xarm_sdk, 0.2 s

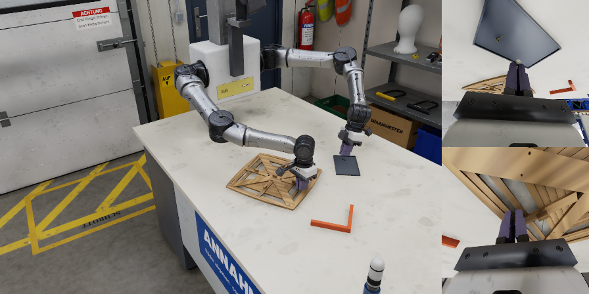R 657 -58 29, -1 0 -100, -100 -3 1, 6. L 616 206 67, 0 -30 -95, 97 -22 7, 2. Base. Camera 1524 -851 896, -77 40 -51, 49 87 -6
right.set_servo_cartesian([657.0, -57.8, 29.3, 179.7, 0.1, -88.1])
right.set_gripper_position(54)
left.set_servo_cartesian([616.4, 205.6, 66.7, 176.0, 17.2, 76.2])
left.set_gripper_position(15)
base.move(0.0, 0.0, 0.0)

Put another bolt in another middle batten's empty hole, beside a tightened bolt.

right.set_servo_cartesian([657.6, -58.7, 27.3, 179.9, 0.1, -88.2])
right.set_gripper_position(0)
left.set_servo_cartesian([612.5, 201.8, 69.5, 169.7, 20.0, 57.4])
left.set_gripper_position(4)
